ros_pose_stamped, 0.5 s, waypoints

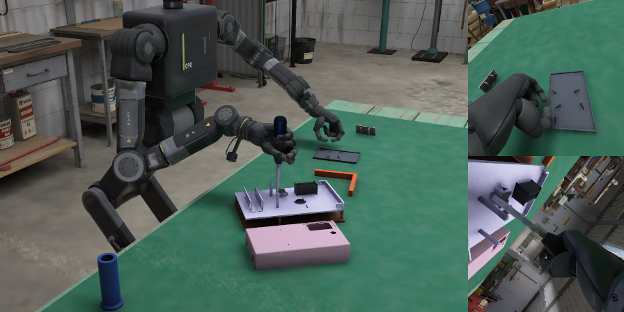R 474 -196 174, 71 -70 -12, 68 71 -15, 0, tips 17 48 122, 23 58 124, 5 51 124, -10 37 75, -23 36 72. L 402 334 30, 19 -30 -93, -85 -53 0, 3, tips 18 -34 106, 18 -60 108, 6 -43 74, -10 -40 66, -22 -39 59. Base. Camera 1030 -1446 719, -46 81 -37, 87 49 -1
right_pose: {position: {x: 0.4740, y: -0.1960, z: 0.1741}, orientation: {x: 0.232, y: 0.710, z: -0.298, w: 0.594}}
right_gripper: {position: 0.0000}
right_thumb: {thumb_x: 0.0167, thumb_y: 0.0478, thumb_z: 0.1224}
right_index: {index_x: 0.0235, index_y: 0.0584, index_z: 0.1238}
right_middle: {middle_x: 0.0054, middle_y: 0.0509, middle_z: 0.1245}
right_ring: {ring_x: -0.0099, ring_y: 0.0370, ring_z: 0.0746}
right_little: {little_x: -0.0230, little_y: 0.0359, little_z: 0.0725}
left_pose: {position: {x: 0.4024, y: 0.3344, z: 0.0303}, orientation: {x: 0.859, y: -0.479, z: 0.159, w: 0.086}}
left_gripper: {position: 0.0028}
left_thumb: {thumb_x: 0.0177, thumb_y: -0.0339, thumb_z: 0.1065}
left_index: {index_x: 0.0182, index_y: -0.0601, index_z: 0.1081}
left_middle: {middle_x: 0.0061, middle_y: -0.0432, middle_z: 0.0740}
left_ring: {ring_x: -0.0101, ring_y: -0.0400, ring_z: 0.0659}
left_little: {little_x: -0.0215, little_y: -0.0386, little_z: 0.0594}
base: {forward: 0.0000, left: 0.0000, turn_left: 0.000}

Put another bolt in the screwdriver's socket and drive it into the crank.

right_pose: {position: {x: 0.4725, y: -0.1945, z: 0.1879}, orientation: {x: 0.233, y: 0.712, z: -0.297, w: 0.592}}
right_gripper: {position: 0.0003}
right_thumb: {thumb_x: 0.0163, thumb_y: 0.0526, thumb_z: 0.1205}
right_index: {index_x: 0.0231, index_y: 0.0569, index_z: 0.1231}
right_middle: {middle_x: 0.0053, middle_y: 0.0487, middle_z: 0.1225}
right_ring: {ring_x: -0.0103, ring_y: 0.0399, ring_z: 0.0662}
right_little: {little_x: -0.0212, little_y: 0.0393, little_z: 0.0591}
left_pose: {position: {x: 0.4030, y: 0.3342, z: 0.0299}, orientation: {x: 0.859, y: -0.479, z: 0.158, w: 0.086}}
left_gripper: {position: 0.0035}
left_thumb: {thumb_x: 0.0170, thumb_y: -0.0340, thumb_z: 0.1065}
left_index: {index_x: 0.0185, index_y: -0.0601, index_z: 0.1080}
left_middle: {middle_x: 0.0060, middle_y: -0.0440, middle_z: 0.0744}
left_ring: {ring_x: -0.0101, ring_y: -0.0399, ring_z: 0.0659}
left_little: {little_x: -0.0213, little_y: -0.0386, little_z: 0.0594}
base: {forward: 0.0000, left: 0.0004, turn_left: 0.000}
